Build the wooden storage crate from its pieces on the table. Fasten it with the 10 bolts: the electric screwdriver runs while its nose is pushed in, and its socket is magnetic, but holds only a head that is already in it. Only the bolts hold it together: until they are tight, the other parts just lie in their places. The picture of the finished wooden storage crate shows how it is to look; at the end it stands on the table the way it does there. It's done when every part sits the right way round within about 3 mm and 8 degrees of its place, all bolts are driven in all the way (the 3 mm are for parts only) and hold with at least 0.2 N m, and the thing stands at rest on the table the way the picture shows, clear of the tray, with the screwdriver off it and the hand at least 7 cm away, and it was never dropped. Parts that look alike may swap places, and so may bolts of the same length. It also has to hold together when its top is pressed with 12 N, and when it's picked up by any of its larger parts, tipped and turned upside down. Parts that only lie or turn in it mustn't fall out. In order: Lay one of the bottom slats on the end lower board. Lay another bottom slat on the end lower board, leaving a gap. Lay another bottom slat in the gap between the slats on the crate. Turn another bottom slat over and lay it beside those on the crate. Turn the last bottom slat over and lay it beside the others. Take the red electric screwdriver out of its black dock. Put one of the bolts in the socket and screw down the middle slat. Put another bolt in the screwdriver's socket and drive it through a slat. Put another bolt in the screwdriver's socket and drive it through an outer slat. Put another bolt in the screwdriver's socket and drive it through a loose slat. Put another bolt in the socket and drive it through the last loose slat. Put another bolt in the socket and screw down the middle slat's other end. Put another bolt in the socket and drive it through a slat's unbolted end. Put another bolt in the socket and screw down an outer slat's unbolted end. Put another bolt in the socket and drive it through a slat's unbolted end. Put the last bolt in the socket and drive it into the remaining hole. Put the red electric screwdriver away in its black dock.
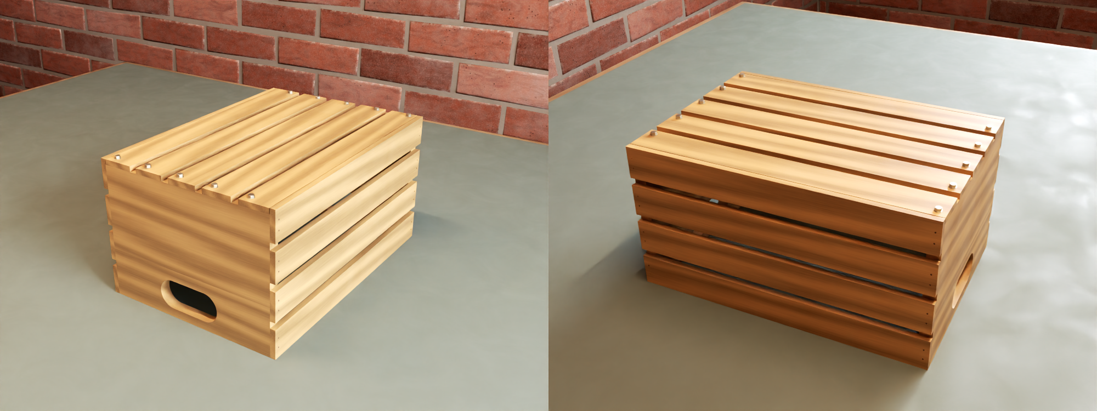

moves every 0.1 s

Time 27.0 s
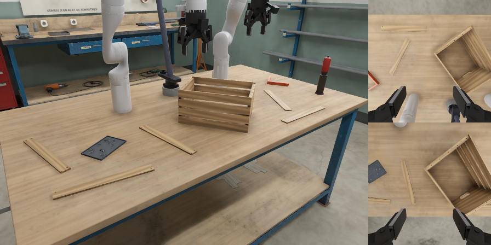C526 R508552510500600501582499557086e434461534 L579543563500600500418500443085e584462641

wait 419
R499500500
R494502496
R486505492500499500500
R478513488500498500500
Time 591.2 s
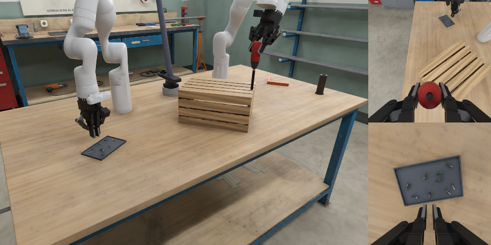C526 R412621477500600499441500420011e420471509 L569551522458586470442500582037e590468622

hold
hold
hold
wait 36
R501500500500500500504
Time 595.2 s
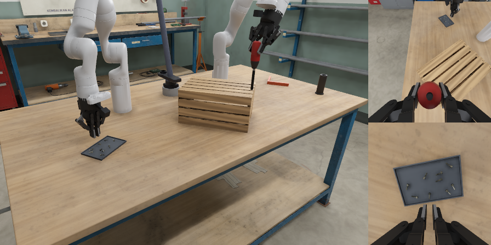C526 R412621477500600499441500420011e420471509 L569551522457586471443500582037e590469621

R502502499
R503503498500501500500
R504504497500502500500
R504504497500502500500
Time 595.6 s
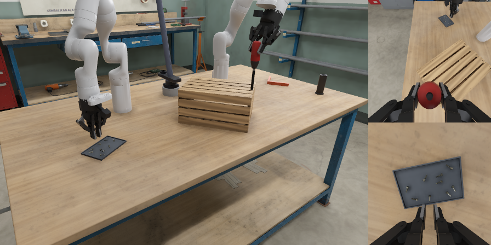C526 R413622476500600499439500420015e421471508 L569551522457586471443500582037e590469621

R503504497500502500500
R503504497
R504504497500502500500
R504504498
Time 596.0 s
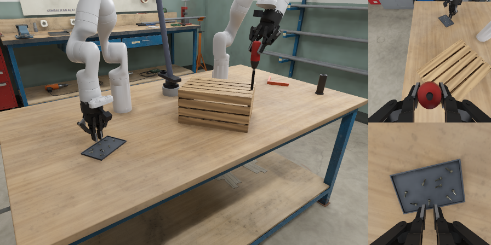C526 R415624475500600499437500422015e422473506 L569551522457586471443500582037e590469622

R504504497500502500500
R503505497
R504505497499502500500
R504504498
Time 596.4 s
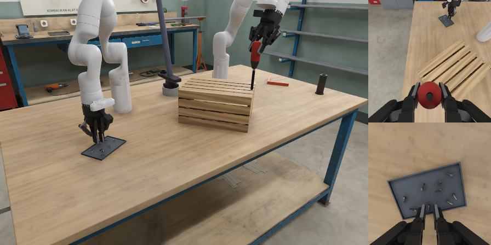C526 R416626473500600499435499424015e423474504 L569551522457586471443500582037e590469622

R503504499500501500500
R501505500
R500505500
R499505500
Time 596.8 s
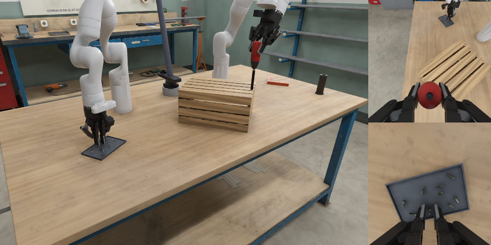C526 R417628473500600499435499424015e424475502 L569551522457586471443500582037e590469621

R499505499
R500505500
hold
R500500500 L500508500
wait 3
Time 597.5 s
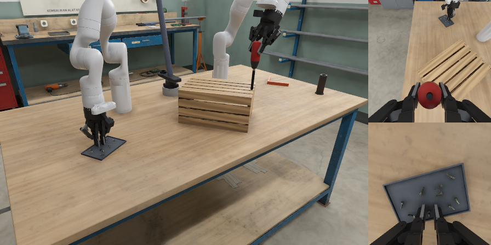C526 R417629473500600499434499424015e423476501 L569551522457586471443500582037e590469621

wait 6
R500500500500500500493
R500500500500500500493
R500500500500500500493
R500500500500500500485
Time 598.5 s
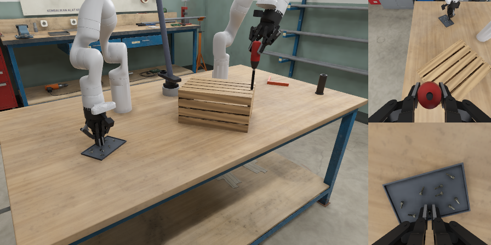C526 R417629473500600499434499424007e423476501 L569551522457586471443500582037e590469621

hold
hold
hold
hold
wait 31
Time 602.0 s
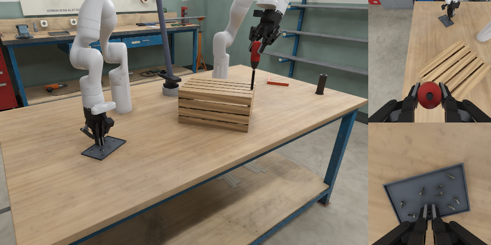C526 R417629473500600499434499424006e423476501 L569551522457586471443500582037e590469621

R500497500
R501493501
R504493500500494500500
R508497500500487500500
